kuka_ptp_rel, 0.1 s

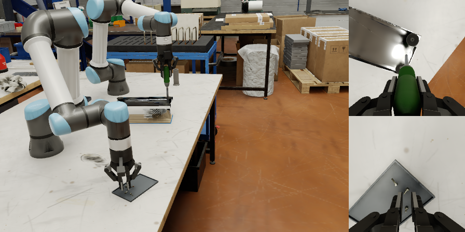R joints -41 21 115 135 90 -151, 543 -665 41, 0 0 -100, -94 -35 0, 13. L joints 29 16 85 101 90 -31, 524 10 259, 1 0 -100, 86 50 1, 30. Camera 982 -1584 703, -24 89 -38, 97 24 -4

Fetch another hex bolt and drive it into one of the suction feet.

R: PTP_REL {A1 0.00, A2 0.17, A3 0.07, A4 0.22, A5 0.00, A6 0.00}
L: GRIP(0.0)
